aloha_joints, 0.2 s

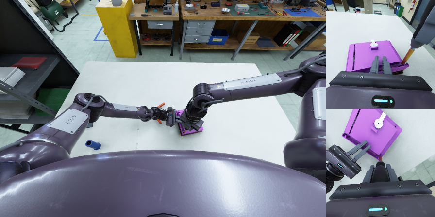R joints 92 38 -121 121 -63 -12 26, 341 -141 155, -1 0 -100, -60 -80 0, 34. L joints 60 14 -124 66 12 28 -120, 418 -136 69, -8 -91 -41, -100 9 -1, 10. Torso joints 826. Base. Head 0 60. Camera 119 0 760, 50 0 -87, 0 -100 0
[1.055, 0.237, -2.171, 1.156, 0.214, 0.484, -2.099, 0.09, 1.612, 0.664, -2.108, 2.106, -1.104, -0.215, 0.454, 0.31, 0.826, 0.000, 0.000, 0.000, 0.000, 1.048]

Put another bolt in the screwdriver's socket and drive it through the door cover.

[1.055, 0.232, -2.178, 1.149, 0.197, 0.474, -2.099, 0.09, 1.600, 0.664, -2.110, 2.096, -1.096, -0.222, 0.447, 0.00, 0.825, 0.000, 0.000, 0.000, 0.000, 1.049]
